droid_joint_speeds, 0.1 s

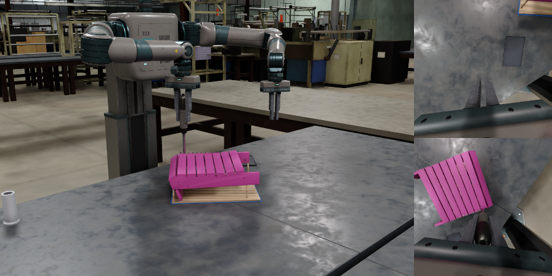R joints 85 36 -93 127 83 -88 -21, 466 -125 242, 0 0 -100, -92 -38 0, 30. L joints 83 66 -100 116 80 -77 23, 505 379 181, 0 0 -100, -48 -88 0, 12. Torso joints 800. Base. Camera 1766 -1172 582, -72 65 -24, 67 74 -1

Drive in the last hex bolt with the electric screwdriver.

[0.06, 0.00, 0.05, 0.02, 0.09, -0.04, 0.01, 1.00, 0.00, 0.00, 0.00, 0.01, 0.00, 0.00, 0.00, 0.91, 0.000, 0.000, 0.000, 0.00]
